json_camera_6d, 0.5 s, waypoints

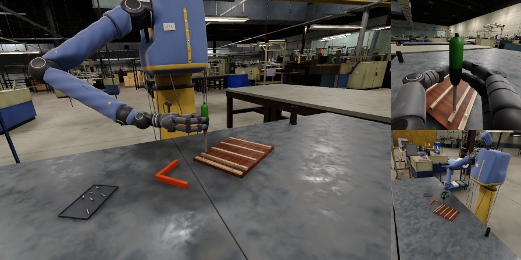R 31 -35 745, 98 3 -20, -20 35 -91, 23, tips 0 -24 176, 15 21 178, -15 22 177. Base. Camera 374, -6 -95 -31
{"arm": {"position": [0.031, -0.035, 0.745], "rotation": [-0.048, -0.936, -0.349, -0.199, 0.352, -0.915], "gripper": 0.023, "thumb": [0.000, -0.024, 0.176], "index": [0.015, 0.021, 0.178], "middle": [-0.015, 0.022, 0.177]}, "base": [0.000, 0.000, 0.000]}

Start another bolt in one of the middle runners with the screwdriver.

{"arm": {"position": [0.016, -0.059, 0.735], "rotation": [-0.026, -0.945, -0.326, -0.202, 0.324, -0.924], "gripper": 0.008, "thumb": [0.000, 0.000, 0.167], "index": [0.015, 0.001, 0.169], "middle": [-0.015, 0.005, 0.171]}, "base": [0.000, 0.000, 0.000]}
